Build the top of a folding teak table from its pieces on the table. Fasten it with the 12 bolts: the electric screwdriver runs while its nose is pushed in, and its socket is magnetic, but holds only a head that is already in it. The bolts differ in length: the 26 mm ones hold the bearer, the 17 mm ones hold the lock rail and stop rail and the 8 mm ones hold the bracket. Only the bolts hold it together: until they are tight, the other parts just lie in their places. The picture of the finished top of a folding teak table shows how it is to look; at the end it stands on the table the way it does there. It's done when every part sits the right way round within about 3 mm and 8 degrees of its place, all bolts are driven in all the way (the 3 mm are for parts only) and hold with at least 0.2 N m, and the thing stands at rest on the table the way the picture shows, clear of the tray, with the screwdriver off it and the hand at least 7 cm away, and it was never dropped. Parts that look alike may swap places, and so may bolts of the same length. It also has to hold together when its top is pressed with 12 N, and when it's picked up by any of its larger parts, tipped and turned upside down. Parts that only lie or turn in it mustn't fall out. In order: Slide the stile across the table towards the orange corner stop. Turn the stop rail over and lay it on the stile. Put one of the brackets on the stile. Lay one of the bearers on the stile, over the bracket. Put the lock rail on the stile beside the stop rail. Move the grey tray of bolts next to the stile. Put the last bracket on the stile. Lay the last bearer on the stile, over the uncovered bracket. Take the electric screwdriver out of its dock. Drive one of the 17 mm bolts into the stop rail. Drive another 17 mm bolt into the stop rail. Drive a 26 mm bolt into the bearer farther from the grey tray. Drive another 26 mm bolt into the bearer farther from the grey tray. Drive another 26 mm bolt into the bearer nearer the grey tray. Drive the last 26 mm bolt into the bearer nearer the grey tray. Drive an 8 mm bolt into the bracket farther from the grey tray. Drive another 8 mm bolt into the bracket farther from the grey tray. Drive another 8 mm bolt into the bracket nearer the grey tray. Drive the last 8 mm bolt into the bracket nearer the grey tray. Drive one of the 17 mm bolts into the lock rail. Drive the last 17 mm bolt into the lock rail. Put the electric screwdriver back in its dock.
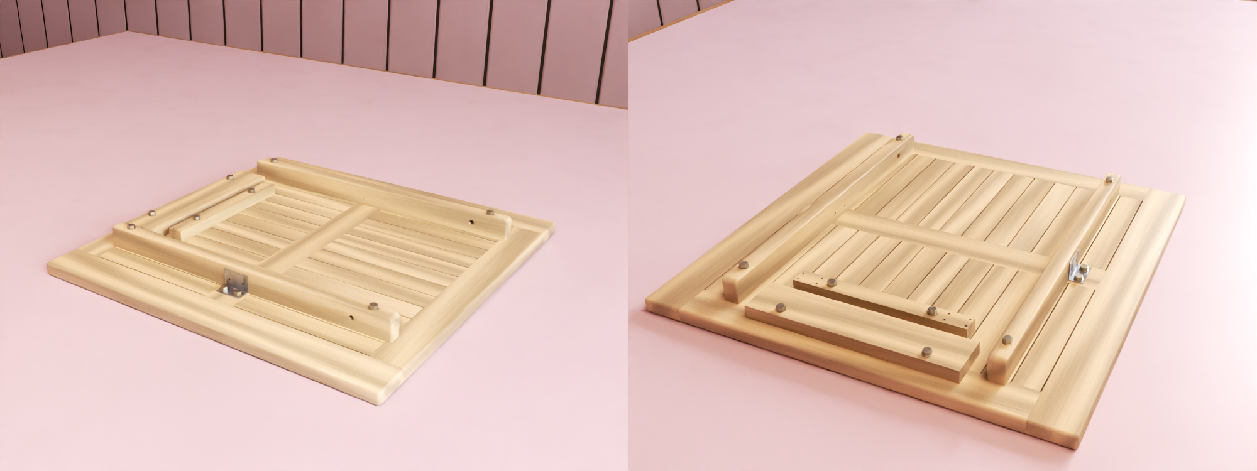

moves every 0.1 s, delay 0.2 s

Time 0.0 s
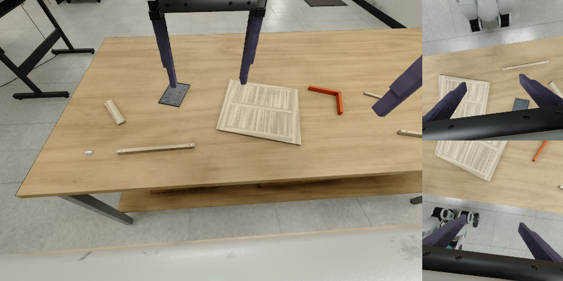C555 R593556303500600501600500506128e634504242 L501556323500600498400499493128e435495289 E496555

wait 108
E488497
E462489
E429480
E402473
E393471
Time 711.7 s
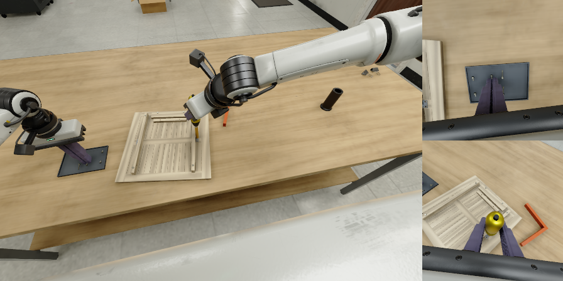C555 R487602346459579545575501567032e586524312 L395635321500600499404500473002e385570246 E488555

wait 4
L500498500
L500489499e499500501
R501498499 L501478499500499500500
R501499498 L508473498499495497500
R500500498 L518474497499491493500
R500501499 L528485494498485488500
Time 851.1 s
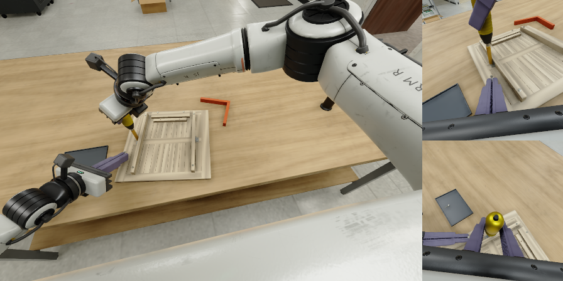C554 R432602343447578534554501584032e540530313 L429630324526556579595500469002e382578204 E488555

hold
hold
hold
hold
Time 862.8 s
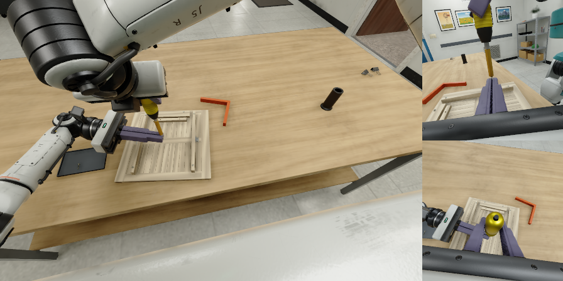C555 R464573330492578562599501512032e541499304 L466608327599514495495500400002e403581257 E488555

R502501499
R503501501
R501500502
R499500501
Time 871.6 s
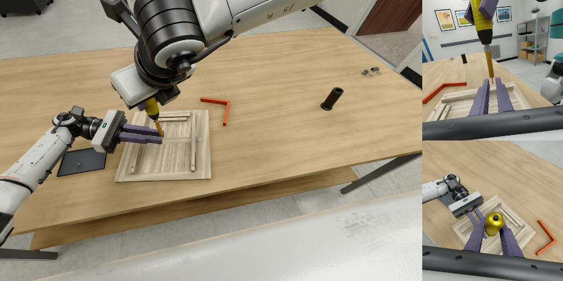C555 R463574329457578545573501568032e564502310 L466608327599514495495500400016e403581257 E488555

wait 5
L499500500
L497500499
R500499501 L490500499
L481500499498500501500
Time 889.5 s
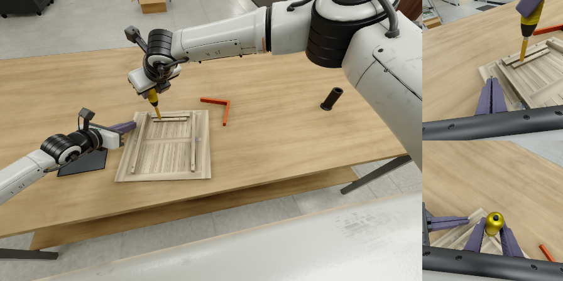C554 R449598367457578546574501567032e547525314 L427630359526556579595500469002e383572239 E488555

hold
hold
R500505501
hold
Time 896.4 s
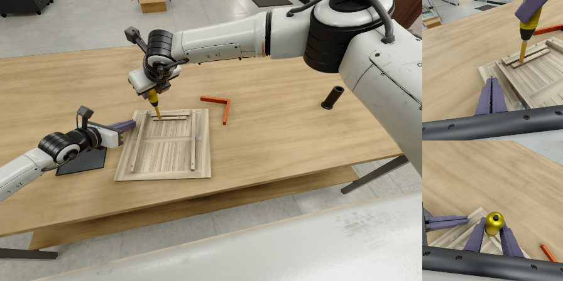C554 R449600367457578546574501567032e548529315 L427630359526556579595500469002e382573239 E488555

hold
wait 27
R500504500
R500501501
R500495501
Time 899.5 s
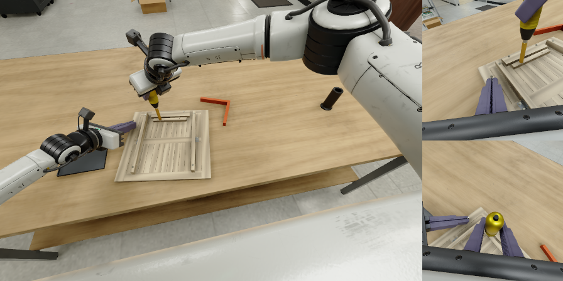C554 R449600367457578546574501567032e548529315 L427630359526556579595500469002e382572239 E488555

R500487501
R500475501
R500459500 L499502499
R500455499500501500500 L500496499
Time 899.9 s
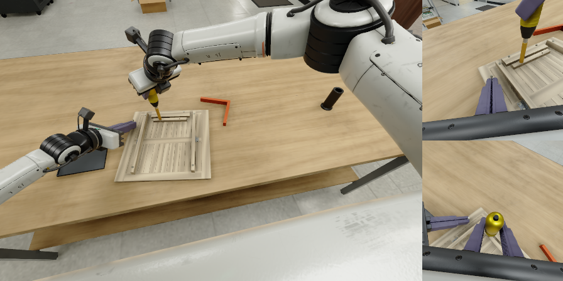C555 R450598367457578546574501567032e548527314 L427630359526556579595500468002e383572239 E488555

R501455497500502500500 L502485498499502500500
R503462491500503500500 L507477497500505499500
R507476482500507500500 L514482492501510497500
R510488476499510500500 L519489488502514496500e489474503
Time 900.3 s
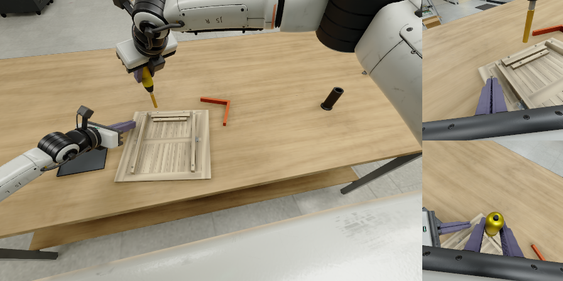C555 R450580366458578546575501566032e549518313 L427627359527556578595500468002e382570239 E488555

R510493475499510499500 L517492487502514496500
R509494476499510499500 L516493487502513496500
R508495477500510499500 L517494486503513496500
R508495477500509500500 L518494486503514496500e504519488
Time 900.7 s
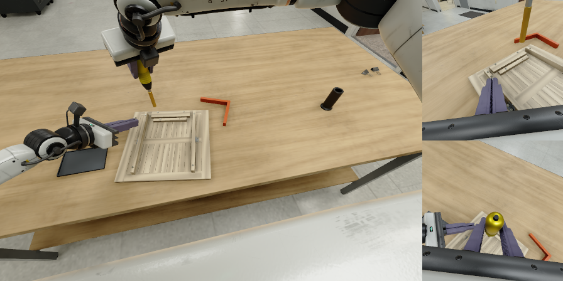C555 R453573357465579551583501556032e551511312 L434622354543553573587496452002e377561239 E488555

R510495474500511500500 L521494483504516495500
R515495465500514500500 L526492479505520493500
R517496459500516500500 L530490475507523491500
R516498462501516500500 L532488473508525490500
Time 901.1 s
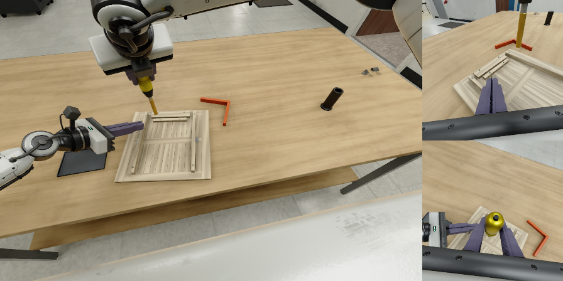C555 R457571348472579555589501545032e550505310 L441619349558548566577494437002e378566236 E488555

R512500472501512500500 L532487472509525489500
R506502484500506500500 L531486472510524489500
R502502494 L528487474509521489500
R500501498500501500500 L521490480507517491500
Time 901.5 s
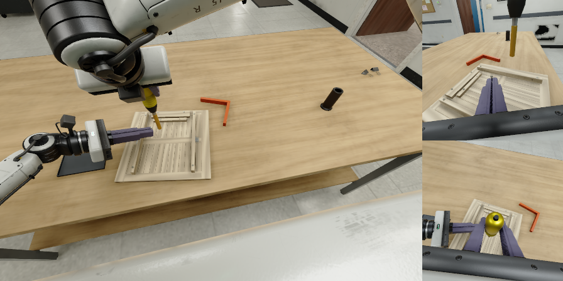C554 R464570332485578561598501522032e546500306 L456614337586530542546493411002e384576236 E488555

L514493487505511494500
hold
L502500498501502500500
hold
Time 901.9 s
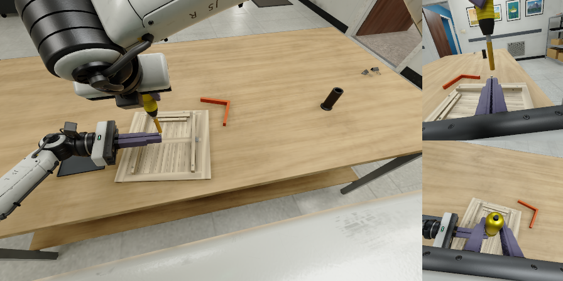C555 R464571330487578561598501520032e544499306 L465609328597513522522500402002e390582240 E488555

L500500500500500500500
hold
hold
hold
hold
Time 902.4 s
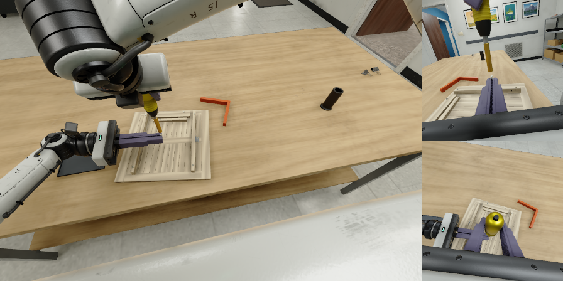C555 R464571330487578561598501520032e544499306 L465609327597513520520500402002e391582240 E488555

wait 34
R500501500
R499504500
R499506500
R499505500
R499503499
R498501499
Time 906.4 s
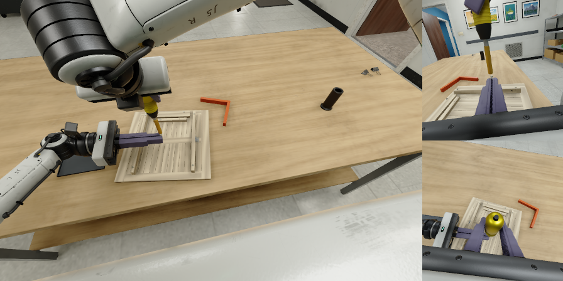C555 R464573330487578561598501520032e544500306 L465609327597513520521500402002e391582240 E488555

R499501499
R502500498
R503500498
R502499501
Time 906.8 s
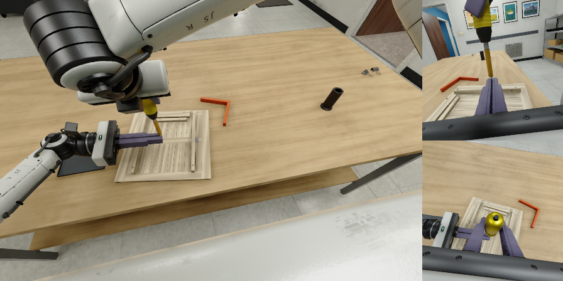C555 R463574330487578562598501520032e543501306 L465609327597513520521500402002e391582240 E488555

R500500503
R499500502
R498500500
R499500498
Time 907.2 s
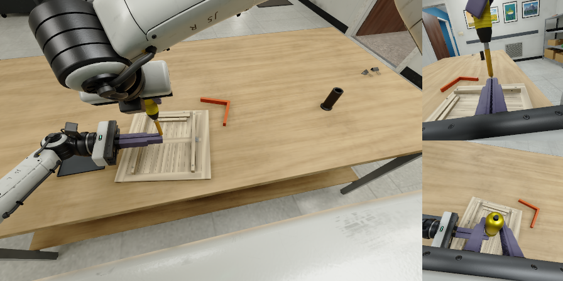C555 R464574330487578561598501520032e544501306 L465609327597513520521500402002e391582240 E488555

hold
R501500499
R501499500500495500500
R499499500500484500500
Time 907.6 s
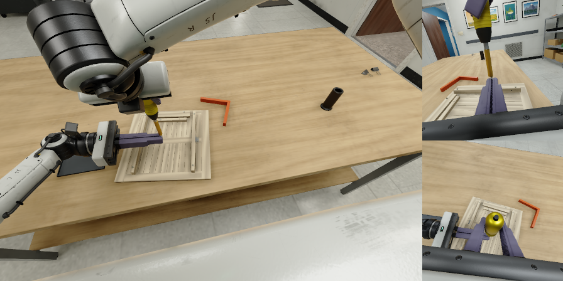C555 R464574330487578562598501520032e543501306 L465609327597513520521500402002e391582240 E488555

R498500500500475500500
R498500500500473500500
R498500499500473499500
R497500498500472499500
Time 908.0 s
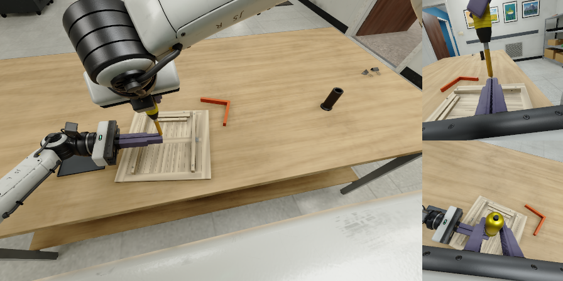C555 R463574330474578557592502540032e552502308 L465609327597513520521500402002e391582240 E488555

R498500497500472500500
R499500497500473500500
R498500497500473500500
R498500497500472500500
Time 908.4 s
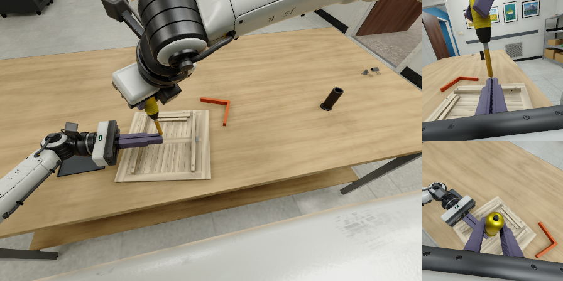C555 R462574329453578542567501574032e567506311 L465609327597513520521500402002e391582240 E488555

R499500498500483500500
R501501500500505500500
R501501501501521499500
R501500501501527499500
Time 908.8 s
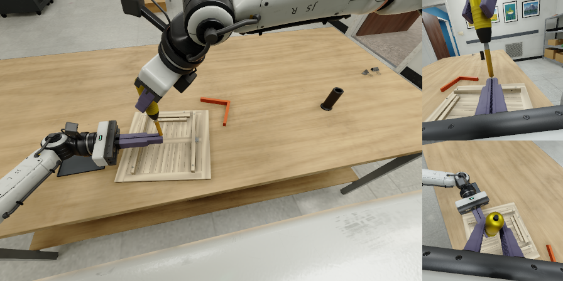C555 R462574328441578522538502593032e576511311 L465609327597513520521500402002e390582240 E488555

R501500502500523500500
R501500502500512500500
hold
hold
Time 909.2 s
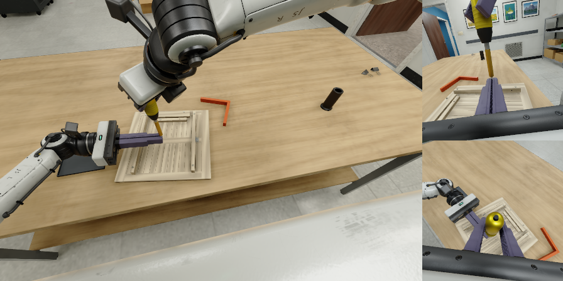C554 R462574329452578541566501575032e568506311 L465609328597513520520500402002e391582241 E488555

hold
hold
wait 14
R500498500500502500500
R500496500499506499500
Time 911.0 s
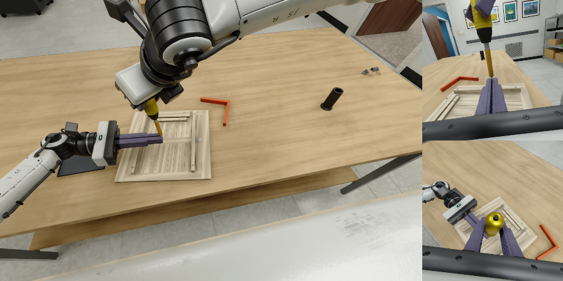C555 R462574329453578542568501573032e567506311 L465609327597513520521500402002e391582240 E488555

R500495500499514499500
R501495500499522499500
R502495501500526499500
R503496501500527500500
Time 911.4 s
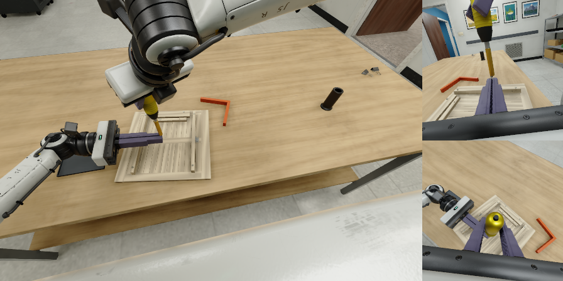C555 R462573329461579547578501562032e563504310 L465608327597513520521500402002e391582240 E488555

R503495501501525501500
R502496500502522501500
R501497500502514501500
hold
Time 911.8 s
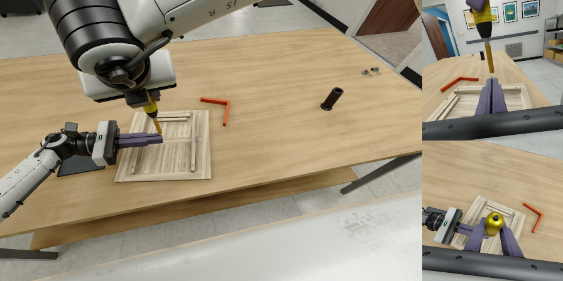C555 R464572330480579558595501532032e549500307 L465609327597513520521500402002e391582240 E488555

hold
hold
hold
hold
